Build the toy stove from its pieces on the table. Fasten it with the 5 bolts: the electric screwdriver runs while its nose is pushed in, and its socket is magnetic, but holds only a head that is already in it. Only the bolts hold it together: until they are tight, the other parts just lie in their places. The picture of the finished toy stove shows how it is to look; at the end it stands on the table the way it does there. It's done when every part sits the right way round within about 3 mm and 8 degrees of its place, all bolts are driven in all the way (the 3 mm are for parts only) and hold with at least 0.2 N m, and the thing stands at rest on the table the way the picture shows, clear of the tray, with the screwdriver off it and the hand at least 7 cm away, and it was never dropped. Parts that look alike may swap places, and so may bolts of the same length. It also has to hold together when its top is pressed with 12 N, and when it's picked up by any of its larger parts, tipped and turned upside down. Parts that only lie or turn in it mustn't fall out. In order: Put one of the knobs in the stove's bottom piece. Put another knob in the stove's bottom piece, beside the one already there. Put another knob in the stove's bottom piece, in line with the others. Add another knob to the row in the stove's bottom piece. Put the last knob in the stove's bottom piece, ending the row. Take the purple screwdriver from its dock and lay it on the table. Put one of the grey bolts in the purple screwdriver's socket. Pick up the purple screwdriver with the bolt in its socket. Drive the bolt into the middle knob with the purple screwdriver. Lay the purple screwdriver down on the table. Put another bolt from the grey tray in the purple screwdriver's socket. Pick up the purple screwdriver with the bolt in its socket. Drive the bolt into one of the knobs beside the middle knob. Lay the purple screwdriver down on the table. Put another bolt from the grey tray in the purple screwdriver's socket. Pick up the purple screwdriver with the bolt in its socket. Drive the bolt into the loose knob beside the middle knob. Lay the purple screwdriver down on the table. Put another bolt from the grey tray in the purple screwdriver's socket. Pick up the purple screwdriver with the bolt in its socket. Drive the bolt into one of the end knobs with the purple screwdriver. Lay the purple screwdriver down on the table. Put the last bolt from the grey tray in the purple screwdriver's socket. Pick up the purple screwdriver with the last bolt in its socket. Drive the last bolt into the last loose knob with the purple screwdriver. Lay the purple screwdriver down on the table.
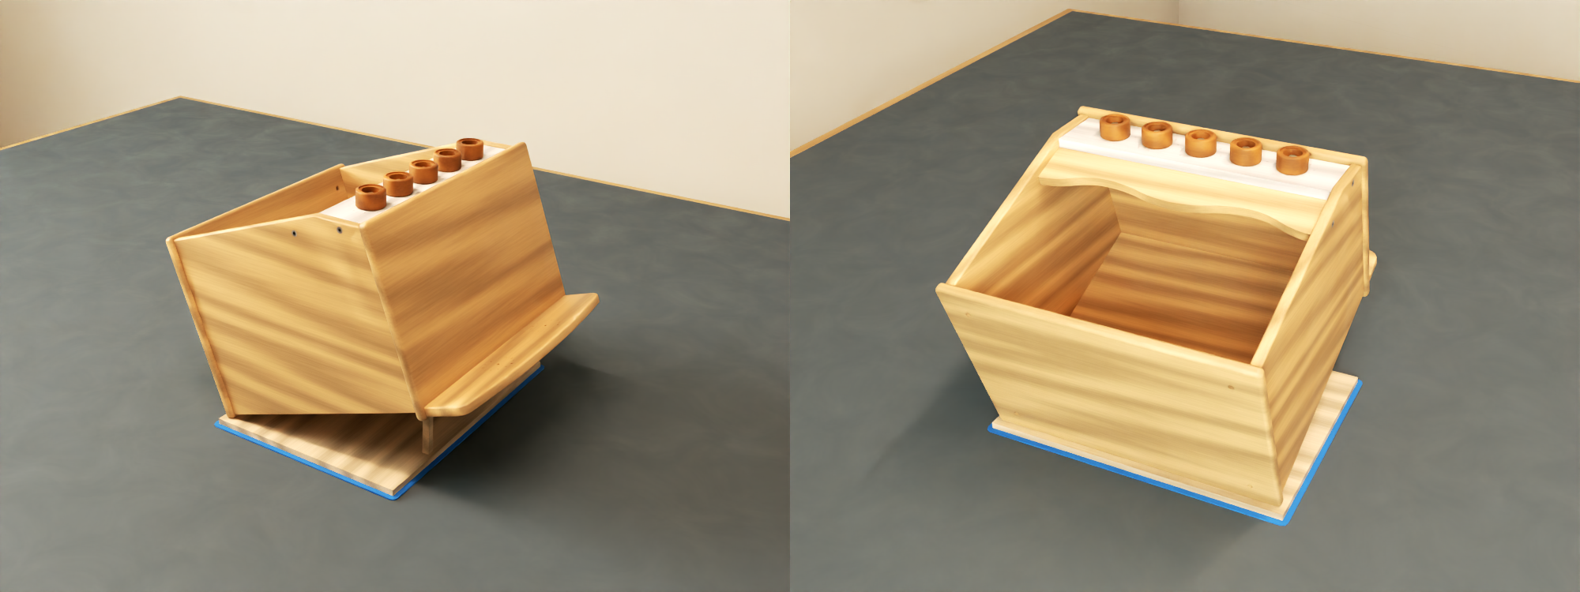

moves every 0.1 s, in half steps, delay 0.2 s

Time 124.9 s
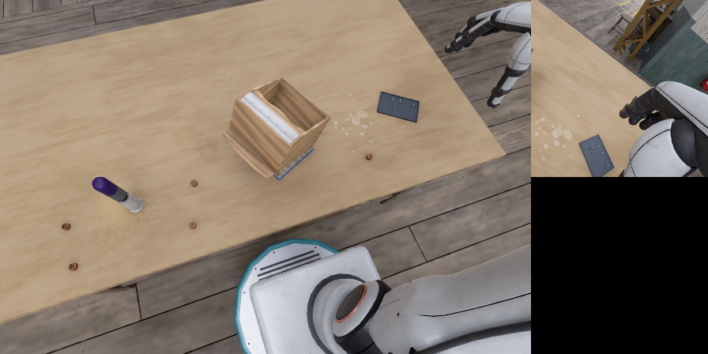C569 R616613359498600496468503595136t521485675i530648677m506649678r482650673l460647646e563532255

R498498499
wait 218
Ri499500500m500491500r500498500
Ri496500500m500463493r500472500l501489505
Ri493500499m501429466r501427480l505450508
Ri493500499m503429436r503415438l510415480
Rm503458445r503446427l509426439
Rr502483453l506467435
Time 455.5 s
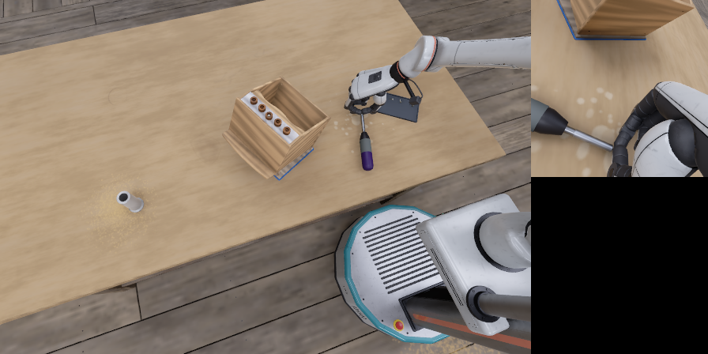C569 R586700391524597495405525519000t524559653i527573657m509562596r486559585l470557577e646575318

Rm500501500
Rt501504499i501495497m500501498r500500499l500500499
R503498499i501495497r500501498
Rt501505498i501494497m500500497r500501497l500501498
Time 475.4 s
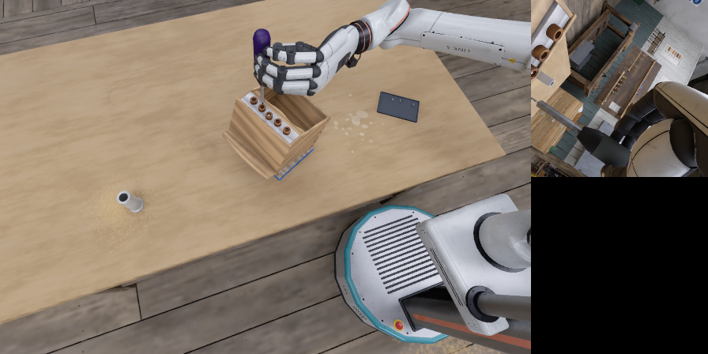C569 R500615361403507522478505403030t522538676i530589678m506589677r482588672l461588655e635575310

hold
R502496497r500497499
hold
hold
hold
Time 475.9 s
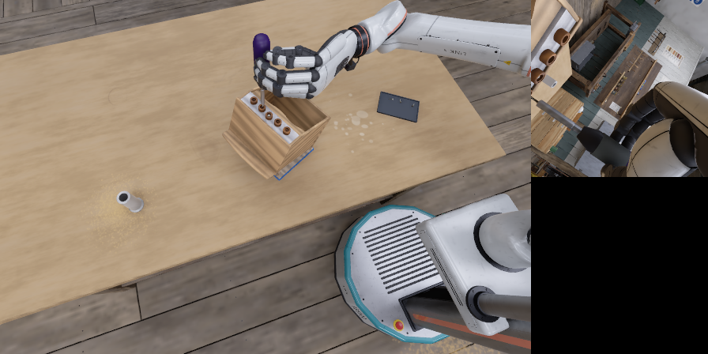C569 R500617361403507522478506403030t522538676i530589678m506589677r482589672l461588655e634575310

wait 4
R504498500
R508500503500502504500
R510504504
R508504503500500504500
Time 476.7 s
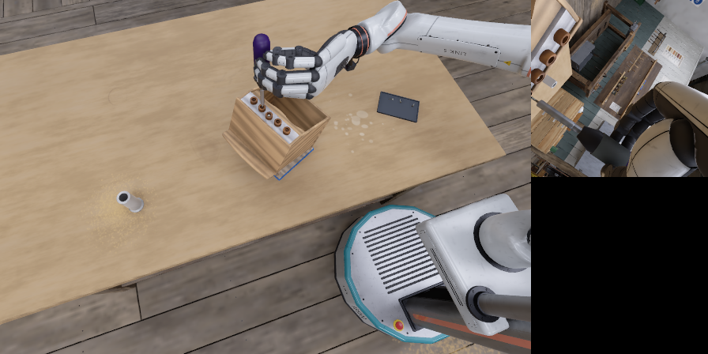C569 R500617360403507522478506403030t522538676i530589678m506589677r482588672l461588655e634575310

R504504500
R503504499
R503502499t498527493
R502500501
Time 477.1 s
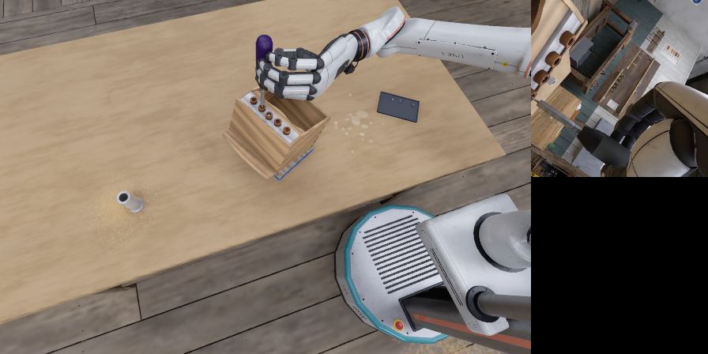C569 R501619361403504523477504403030t522538676i530589678m506589677r482588672l461588655e634576311

R496498502m500492497
R493496500t499527492
R493494496
R497494489
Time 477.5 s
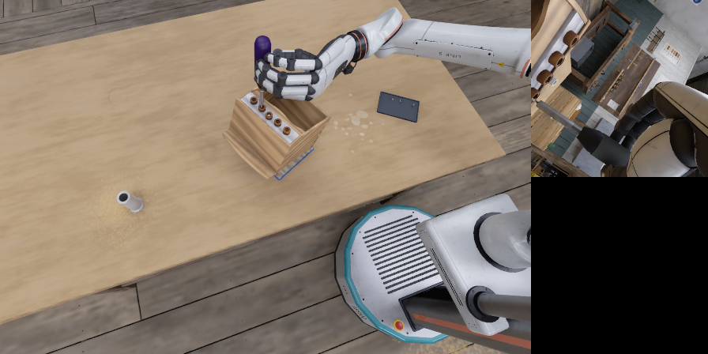C569 R500620362403504523477504403030t522538677i530589678m506589677r482588672l461588655e634576312

R501494487
R507496488i499486496
R511498493
R513496499
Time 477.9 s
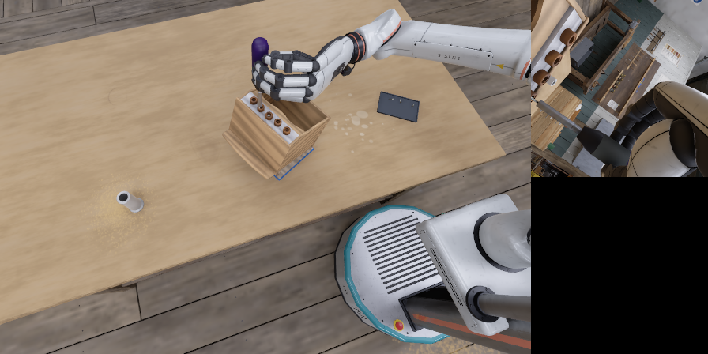C569 R499620360403504523477504403030t522538677i530589678m506589677r482588672l461588655e633576311

R512496503
R508496505
R503496507
R498496503
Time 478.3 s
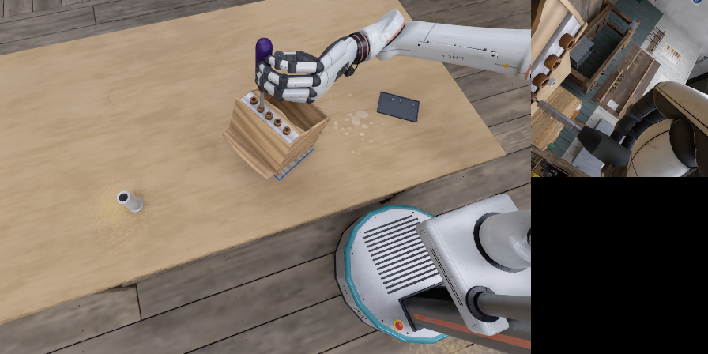C569 R501620360403504523477504403030t522538676i530589678m506589677r482588672l461588655e635575311

R497498498t498527492
R498498496
R501498498
R503498499
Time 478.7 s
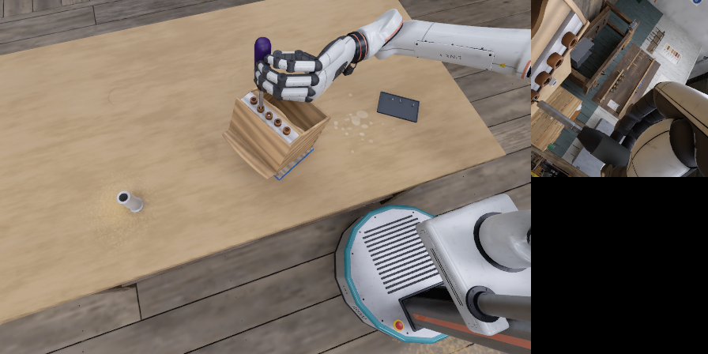C569 R501620361403504523477504403030t522538676i530589678m506589677r482588672l461588655e634576311

R504498498
R504498498
R504500498
R503500499
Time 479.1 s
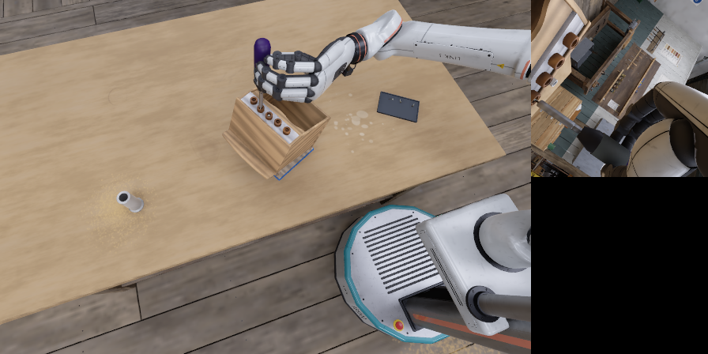C569 R500620361403504523477504403030t522538676i530589678m506589677r482588672l461588655e634576311

R503500499
hold
R504498498
R502500497
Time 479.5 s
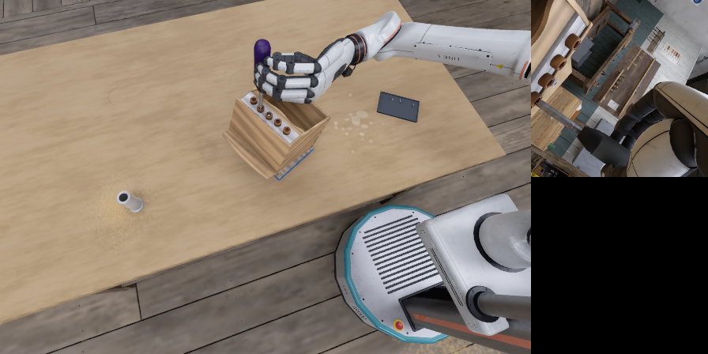C569 R500621361403504523477504403030t522538676i530589678m506589677r482588672l461588655e634576312

hold
R503500499
hold
R503500499
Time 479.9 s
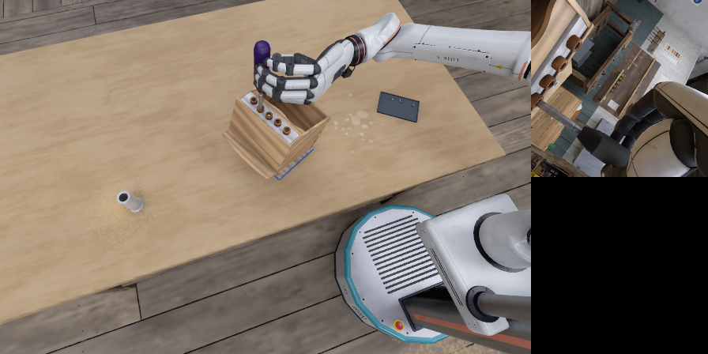C569 R500622361403504523477504403030t522538676i530589678m506589677r482588672l461588655e633576312

R503496499
hold
R504496498
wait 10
R507496500
R506496502
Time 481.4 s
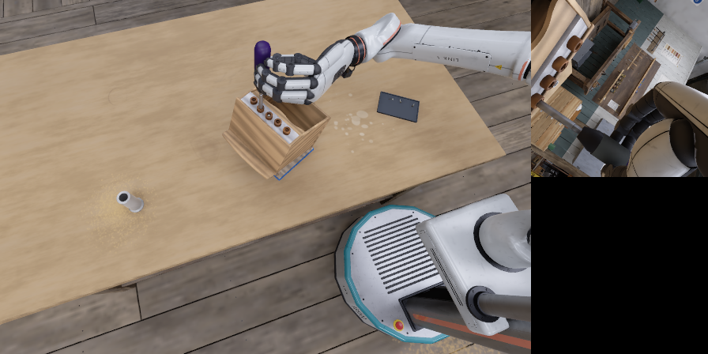C569 R500622361403504523477504403030t521538676i530589678m506589677r482588672l461588655e633576312

R503496502
R500496500
R498496499
R498496496
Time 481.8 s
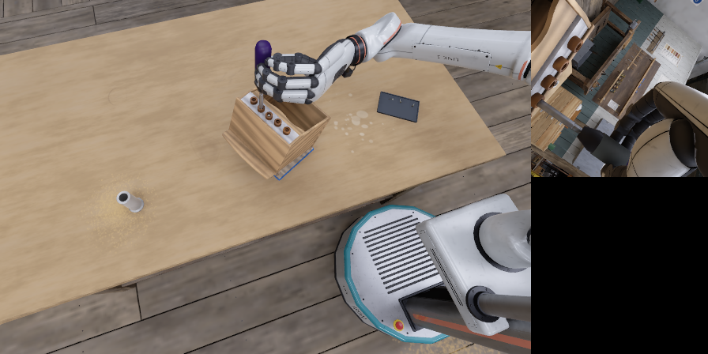C569 R501622361403504523477504403030t522538676i530590678m506589677r482588672l461588655e633576312

R500496493
R505496492
R509496494i500486496
R510496499
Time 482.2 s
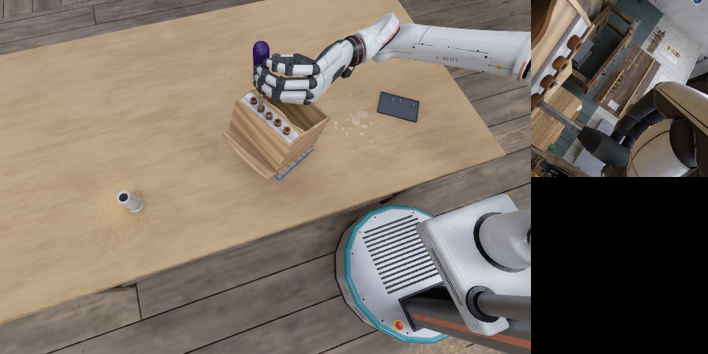C569 R500622360403505523477504403030t521538676i530589678m506589678r482589672l461588655e633577312

R510498504
R504498505
R500498507
R498498503
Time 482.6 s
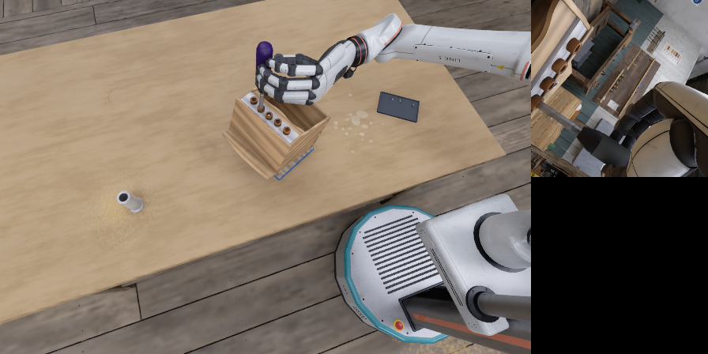C569 R501622361403504523477504403030t521538676i531590678m506589678r482589672l461588655e634576311

R497498498
R497496493
R502496494
R506496494
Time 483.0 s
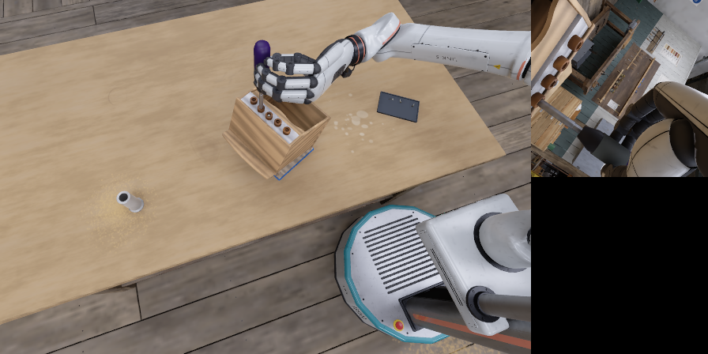C569 R500622361403504523477504403030t522538676i531590678m506589678r482588672l461588655e633577312

hold
R506496499
R504494500
hold
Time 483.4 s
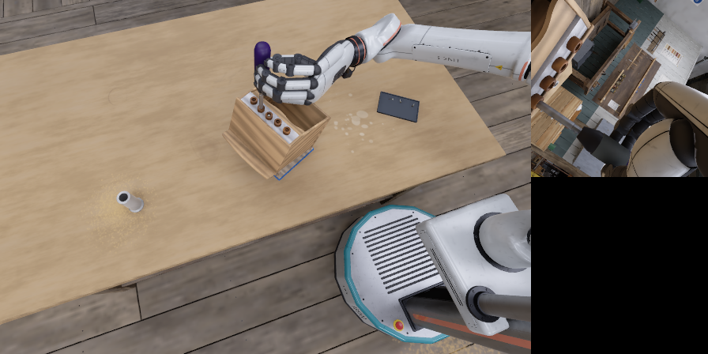C569 R500622360403504523477504403030t521538676i531589678m506589678r482589672l461588655e633576312

hold
R503496499
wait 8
R503500499
R503504499
R503508499
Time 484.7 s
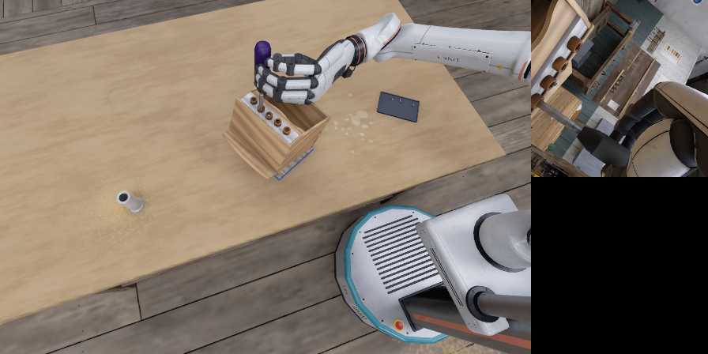C569 R501622361403504523477504403030t522538676i531590678m506589678r482589672l461588655e633576312

hold
hold
R504504498501500498500
hold
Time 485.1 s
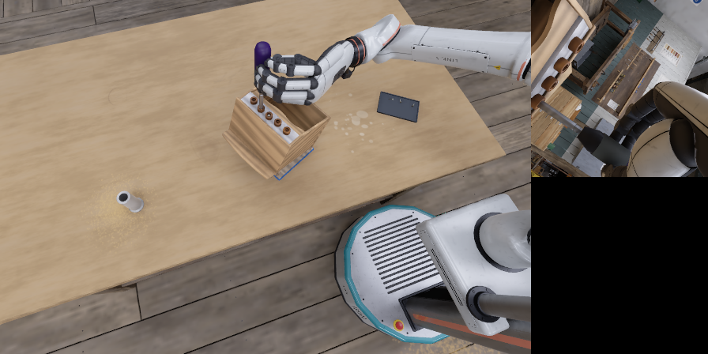C569 R501623361403504523477504403030t521538676i530590678m506589678r482589672l461588655e633577312

R503506499
hold
R503504499
hold
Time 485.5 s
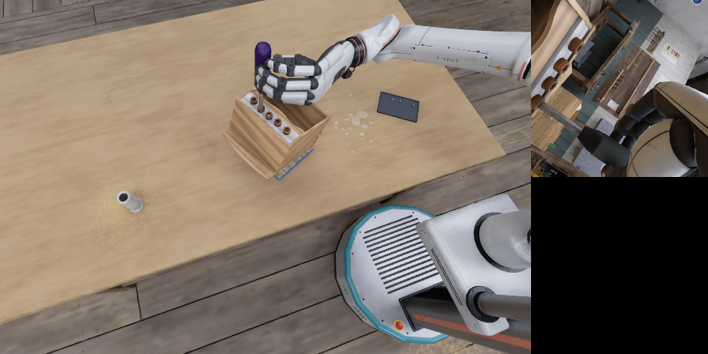C569 R501623361403504523477504403030t521538676i530590678m506589678r482589672l461588655e633577312

R503506499
hold
hold
hold
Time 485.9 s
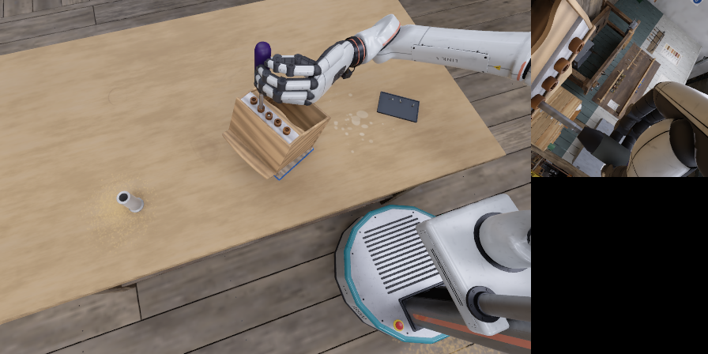C569 R501623361403504523477504403030t521538676i530590678m505589678r482589672l461588655e633577312

hold
hold
Rt499527492
hold
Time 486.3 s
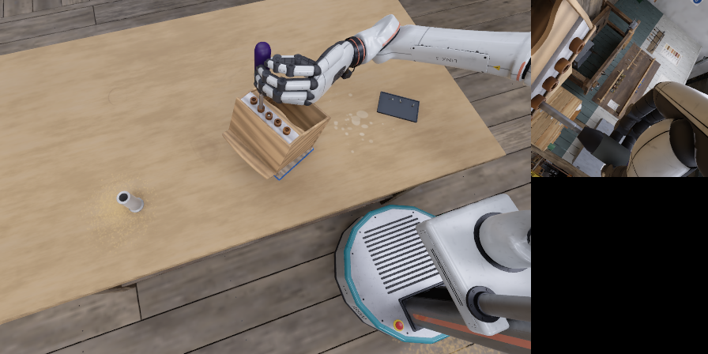C569 R501623361403504523477504403030t521538676i530590678m505589678r482589672l461588655e633577312

hold
hold
R504506498
hold
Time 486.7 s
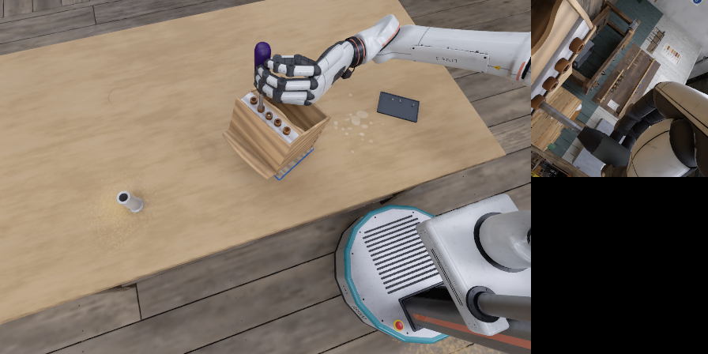C569 R501623361403504523477504403030t521538676i530590678m505589678r482589672l461588655e633577312

hold
hold
hold
hold
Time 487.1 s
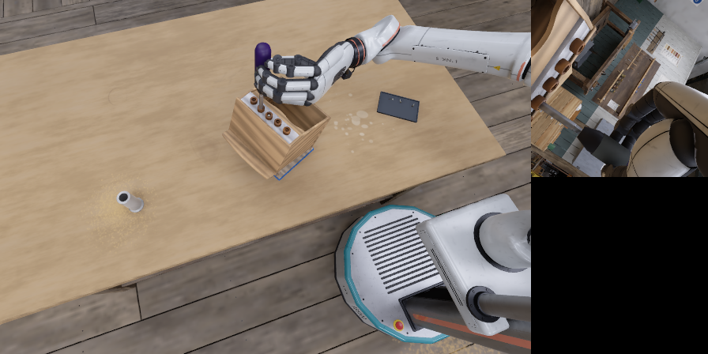C569 R501623361403504523477504403030t521538676i530590678m505589678r482589672l461588655e633577312

R503506499
hold
hold
hold
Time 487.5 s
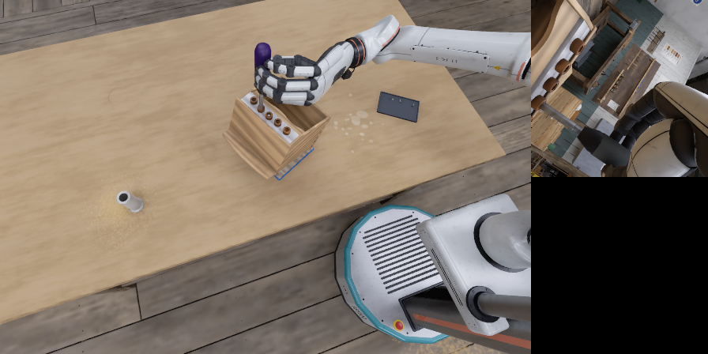C569 R501623361403504523477504403030t521538676i530590678m505589678r482589672l461588655e633577312

hold
hold
hold
R503506499
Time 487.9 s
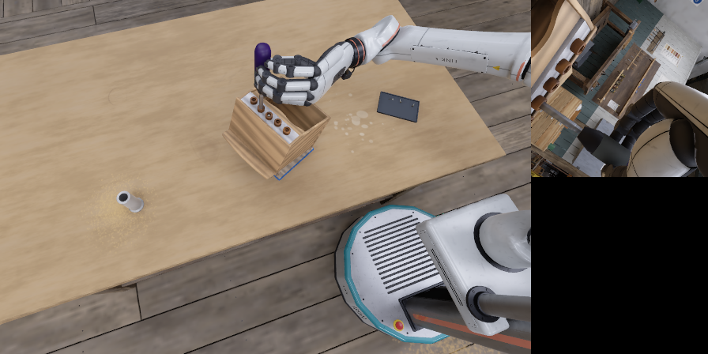C569 R501623361403504523477504403030t521538676i530590678m505589678r482589672l461588655e633577312

Rt500527491
hold
hold
Rt500527492
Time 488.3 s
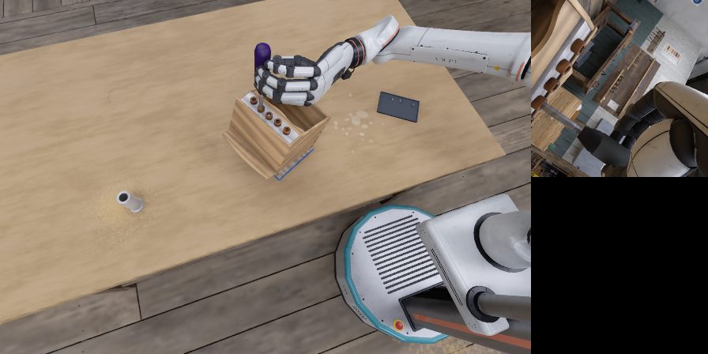C569 R501624361403504523477504403030t521538676i530590678m505589678r482589672l461588655e633577312

hold
hold
hold
hold
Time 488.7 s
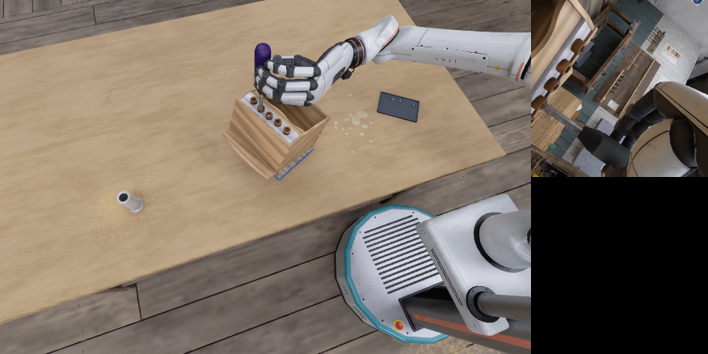C569 R501624361403504523477504403030t521538676i530590678m505589678r482589672l461588655e633577312

hold
hold
Rm500491496
R504506498
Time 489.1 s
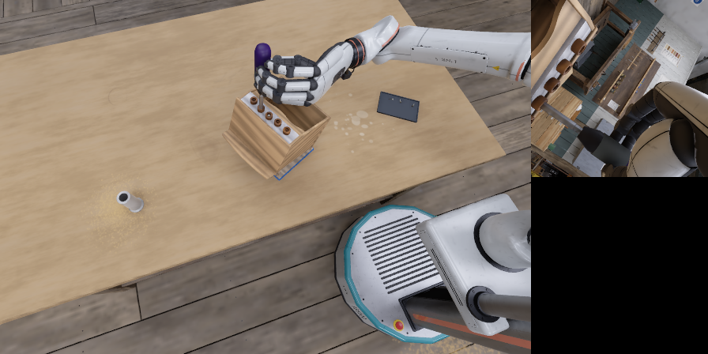C569 R501624361403504523477504403030t521538676i530590678m505589678r482589672l461588655e633577312

hold
hold
Rm501492496
R503506499
hold
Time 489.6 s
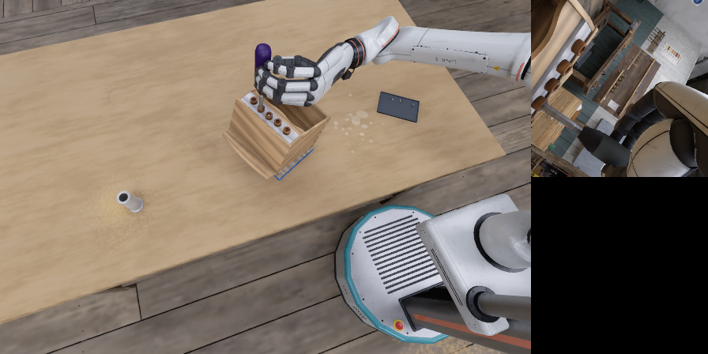C569 R501624361403504523477504403030t521538676i530590678m505589677r482589672l461588655e633577312

hold
hold
hold
R503506499
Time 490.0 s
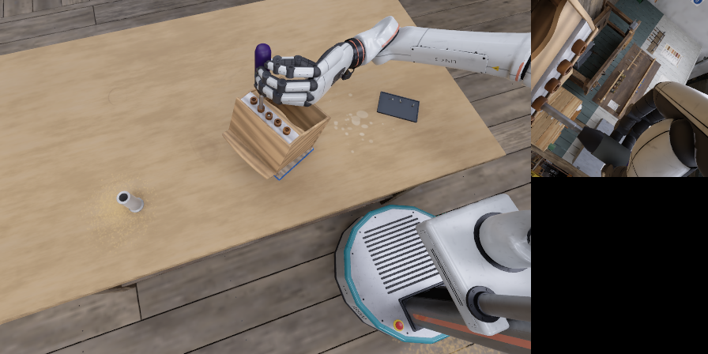C569 R501624361403504523477504403030t521538676i530590678m505589677r482589672l461588655e633577312

hold
hold
hold
R503506499r500498500
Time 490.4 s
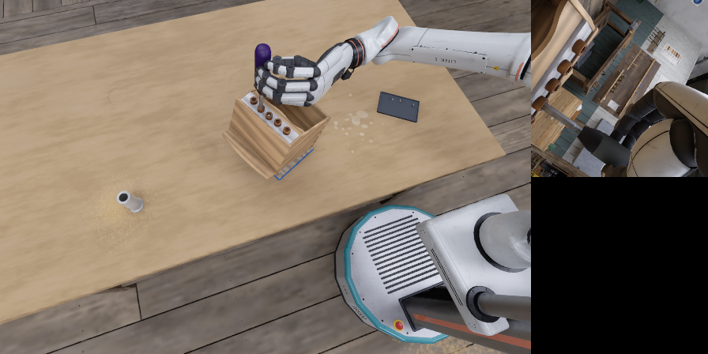C569 R501624361403504523477504403030t521538676i530590678m505589677r482589672l461588655e633577312

Rm500494498
Rt501528492
Rr501497499
Rr501496499
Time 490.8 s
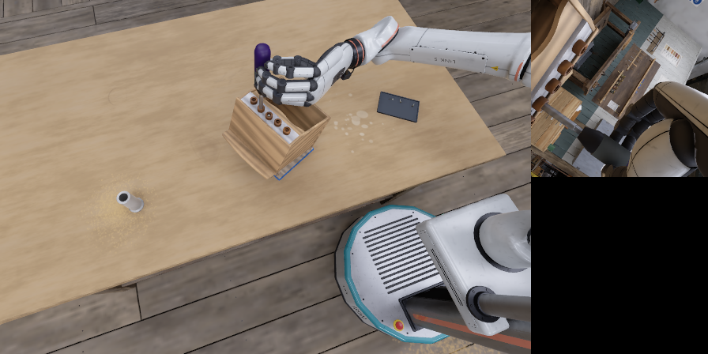C569 R500624361403504523477504403030t521538676i530589678m505589677r482588673l461588655e633577312

R504506498
hold
R503506499
hold
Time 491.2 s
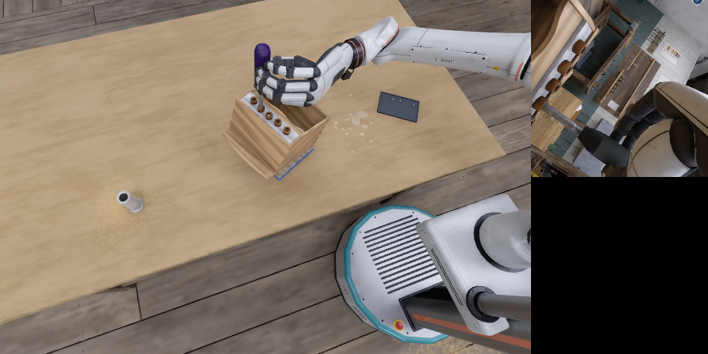C569 R501624361403504523477504403030t521538676i530589678m505589677r482588673l461588655e633577312

Rr500496499
Rt502527492
hold
hold
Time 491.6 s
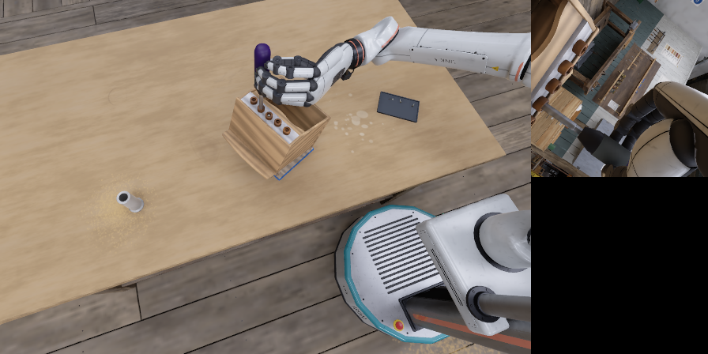C569 R501624361403504523477504403030t521538676i530589678m505589677r482588673l461588655e633577312

Rm501493498
hold
hold
Ri499485495
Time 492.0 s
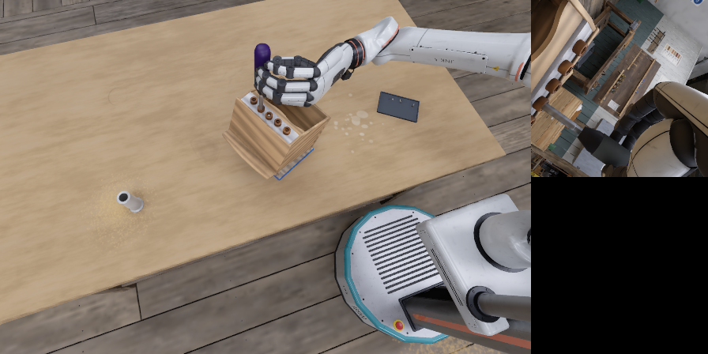C569 R501624361403504523477504403030t521538676i530589678m505589677r482588673l461588655e633577312

hold
hold
hold
hold
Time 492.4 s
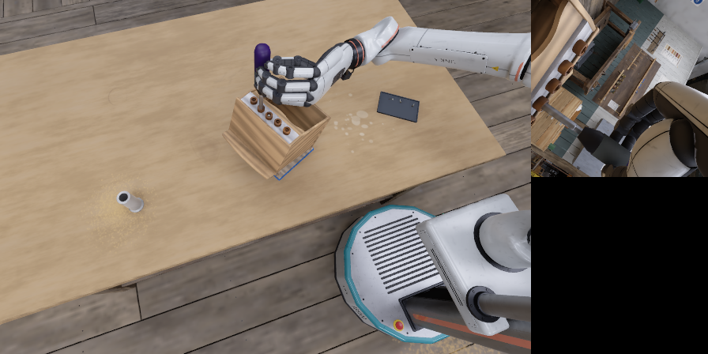C569 R501624361403504523477504403030t521538676i530589678m505589677r482588673l461588655e633577312

hold
hold
hold
hold
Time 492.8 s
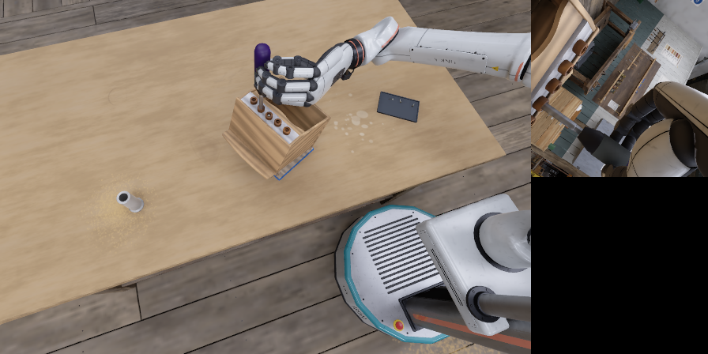C569 R501624361403504523477504403030t521538676i530589678m505589677r482588673l461588655e633577312

Rr500495499
hold
hold
Rt503528492r501495498
